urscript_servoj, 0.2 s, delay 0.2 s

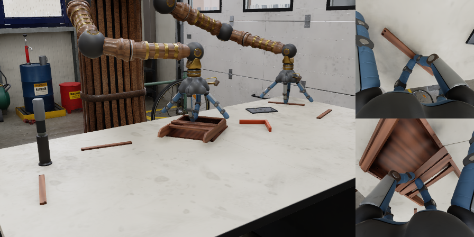R joints 20 68 -96 94 68 -86 133, 617 53 838, -1 0 -100, 55 -83 0, 7, tips 0 -13 179, 146 0 157, 0 13 179, -144 0 159. L joints 93 68 -95 72 70 -78 103, 475 818 783, 0 0 -100, 51 -86 0, 0, tips 0 9 179, 139 0 163, 0 -9 179, -142 0 161. Torso joints 363. Base. Camera 1891 -872 1266, -80 53 -27, 55 83 -2
servoj([0.3409, 1.1822, -1.6742, 1.6423, 1.1792, -1.5035, 2.3182]) # right
rq_move(246) # right
set_thumb([0.000, -0.013, 0.179]) # right
set_index([0.146, 0.000, 0.157]) # right
set_middle([0.000, 0.013, 0.179]) # right
set_ring([-0.144, 0.000, 0.159]) # right
servoj([1.6184, 1.1821, -1.6633, 1.2519, 1.2224, -1.3672, 1.7916]) # left
rq_move(255) # left
set_thumb([0.000, 0.009, 0.179]) # left
set_index([0.139, 0.000, 0.163]) # left
set_middle([0.000, -0.009, 0.179]) # left
set_ring([-0.142, 0.000, 0.161]) # left
set_torso([0.363])
set_base([0.000, 0.000, 0.0000])

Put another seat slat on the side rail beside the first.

servoj([0.3421, 1.1826, -1.6741, 1.6442, 1.1791, -1.5039, 2.3187]) # right
set_middle([0.000, 0.013, 0.178]) # right
set_ring([-0.147, 0.000, 0.157]) # right
servoj([1.6301, 1.1976, -1.6489, 1.2836, 1.2288, -1.3942, 1.8029]) # left
set_thumb([0.000, 0.005, 0.176]) # left
set_index([0.131, 0.000, 0.169]) # left
set_middle([0.000, -0.003, 0.176]) # left
set_ring([-0.131, 0.000, 0.169]) # left
set_base([0.000, 0.000, -0.0001])
